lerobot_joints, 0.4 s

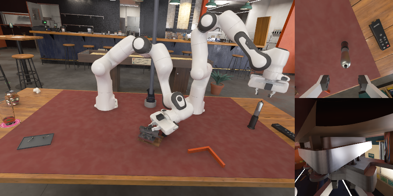R joints 84 50 -25 103 -36 85 -28, 434 -14 79, 40 -88 -27, 92 38 10, 21. L joints -52 -18 -6 150 -3 48 94, 273 708 257, -1 0 -100, 50 87 0, 55. Camera 1167 -93 597, -91 5 -41, 3 100 6
{"right_j1.pos": 83.8, "right_j2.pos": 49.8, "right_j3.pos": -24.9, "right_j4.pos": 103.0, "right_j5.pos": -35.9, "right_j6.pos": 84.7, "right_j7.pos": -27.9, "right_grip.pos": 26, "left_j1.pos": -52.2, "left_j2.pos": -18.2, "left_j3.pos": -6.3, "left_j4.pos": 150.2, "left_j5.pos": -3.0, "left_j6.pos": 47.9, "left_j7.pos": 93.9, "left_grip.pos": 68}

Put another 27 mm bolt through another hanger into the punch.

{"right_j1.pos": 84.3, "right_j2.pos": 49.4, "right_j3.pos": -24.7, "right_j4.pos": 101.7, "right_j5.pos": -35.6, "right_j6.pos": 86.4, "right_j7.pos": -28.6, "right_grip.pos": 18, "left_j1.pos": -52.2, "left_j2.pos": -18.2, "left_j3.pos": -6.3, "left_j4.pos": 150.2, "left_j5.pos": -3.0, "left_j6.pos": 47.9, "left_j7.pos": 93.9, "left_grip.pos": 68}
